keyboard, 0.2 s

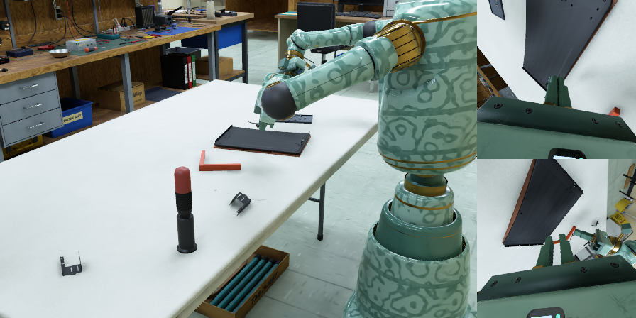R 154 477 1775, -31 75 -59, 53 -38 -76, 14. L 71 544 1593, -17 79 59, -15 57 -81, 1. Base. Camera 648, -1 38 92, 100 2 0

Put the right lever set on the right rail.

R> a6 r2 s15 k7 e8 l5 L> d23 r5 w32 i3 e3 j5 x1
